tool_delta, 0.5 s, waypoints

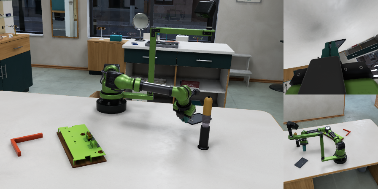R 232 554 1360, 19 78 59, -82 -20 54, 6. Camera 612, 1 31 95, 100 -4 0

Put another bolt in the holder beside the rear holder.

R646555394505545527494
